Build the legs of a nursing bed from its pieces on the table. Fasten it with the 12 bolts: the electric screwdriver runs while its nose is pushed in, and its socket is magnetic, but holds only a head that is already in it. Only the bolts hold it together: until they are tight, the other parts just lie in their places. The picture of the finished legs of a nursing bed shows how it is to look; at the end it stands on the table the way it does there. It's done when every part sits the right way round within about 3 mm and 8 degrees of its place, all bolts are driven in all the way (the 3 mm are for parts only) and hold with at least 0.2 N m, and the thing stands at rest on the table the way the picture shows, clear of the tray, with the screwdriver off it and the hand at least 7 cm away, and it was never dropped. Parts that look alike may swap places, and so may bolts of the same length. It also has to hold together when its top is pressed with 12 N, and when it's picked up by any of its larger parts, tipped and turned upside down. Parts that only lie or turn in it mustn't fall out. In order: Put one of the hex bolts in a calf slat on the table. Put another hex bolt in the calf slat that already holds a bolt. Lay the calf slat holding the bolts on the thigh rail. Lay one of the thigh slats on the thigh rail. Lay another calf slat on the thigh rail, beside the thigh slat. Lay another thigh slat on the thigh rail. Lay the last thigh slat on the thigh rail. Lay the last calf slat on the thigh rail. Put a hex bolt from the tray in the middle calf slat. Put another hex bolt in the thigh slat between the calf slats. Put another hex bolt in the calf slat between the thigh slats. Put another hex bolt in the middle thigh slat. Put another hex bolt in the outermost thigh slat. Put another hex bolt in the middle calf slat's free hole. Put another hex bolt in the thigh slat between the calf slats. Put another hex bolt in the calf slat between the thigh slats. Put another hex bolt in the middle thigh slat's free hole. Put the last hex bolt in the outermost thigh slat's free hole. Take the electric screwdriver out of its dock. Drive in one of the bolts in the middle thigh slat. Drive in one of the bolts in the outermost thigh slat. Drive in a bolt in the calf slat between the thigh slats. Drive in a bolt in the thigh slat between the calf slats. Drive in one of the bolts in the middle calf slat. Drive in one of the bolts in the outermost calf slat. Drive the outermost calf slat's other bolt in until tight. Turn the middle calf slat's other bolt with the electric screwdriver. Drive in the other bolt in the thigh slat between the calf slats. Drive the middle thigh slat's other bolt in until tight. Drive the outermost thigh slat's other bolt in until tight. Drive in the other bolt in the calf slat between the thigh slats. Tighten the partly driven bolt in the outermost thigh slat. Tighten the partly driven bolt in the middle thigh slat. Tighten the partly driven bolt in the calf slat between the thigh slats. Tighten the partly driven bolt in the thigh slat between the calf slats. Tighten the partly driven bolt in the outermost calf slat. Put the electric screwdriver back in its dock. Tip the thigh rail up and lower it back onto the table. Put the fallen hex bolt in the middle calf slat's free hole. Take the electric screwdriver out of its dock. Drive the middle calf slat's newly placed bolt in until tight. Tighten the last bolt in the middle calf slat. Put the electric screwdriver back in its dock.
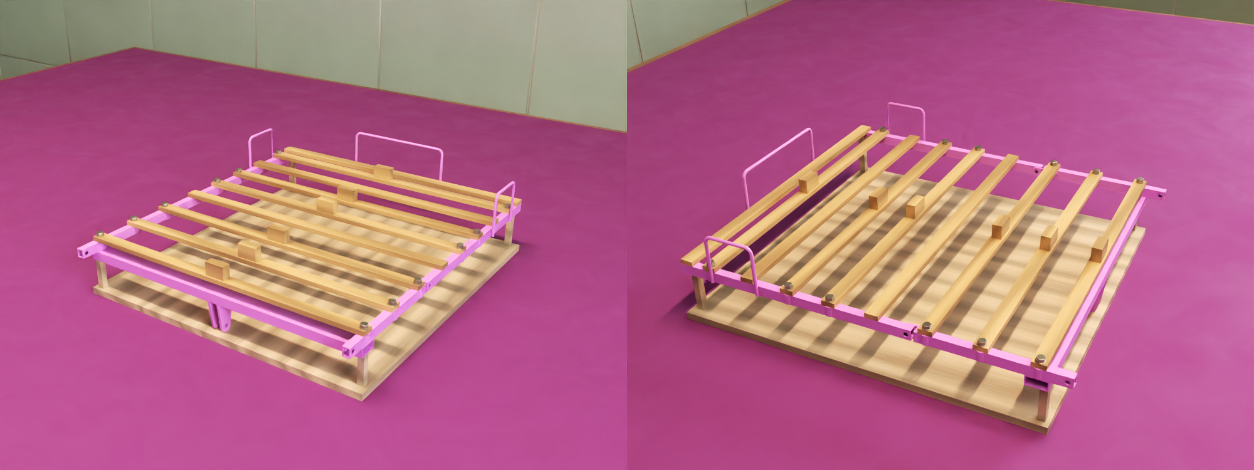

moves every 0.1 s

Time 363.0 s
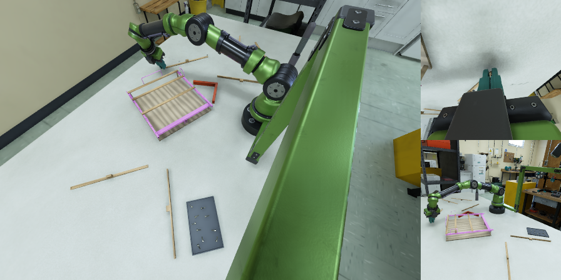C561 R433627440515592537407501536006e492557385

hold
hold
hold
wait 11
R500501500
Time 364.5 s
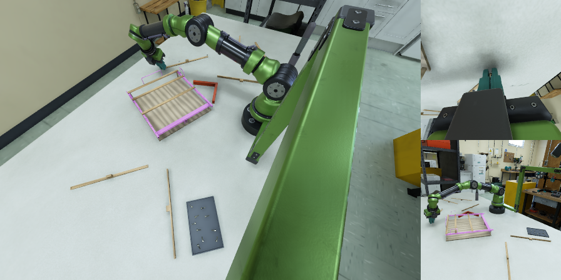C561 R433628440515592537407500536006e492557385

R501501501
R502501503
R502500504
R502501504
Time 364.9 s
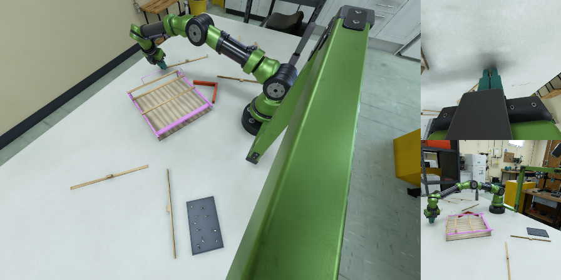C561 R434628442515592537407500536006e493557386

R502502503
R501502502
R500502501
R500503500501500500500
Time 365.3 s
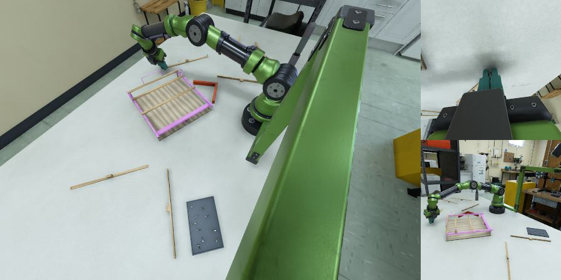C561 R434629442515592537407500536006e493558386

hold
R499501500
hold
hold
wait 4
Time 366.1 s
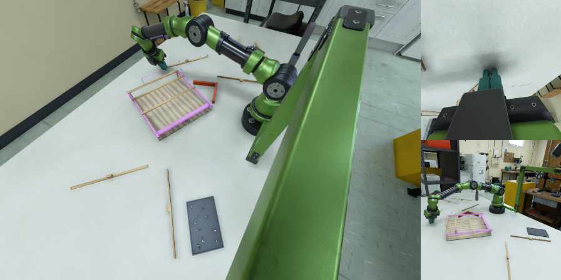C561 R434630442515591538407500536006e493558386

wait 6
R500501500500500500505
hold
hold
hold
hold
hold
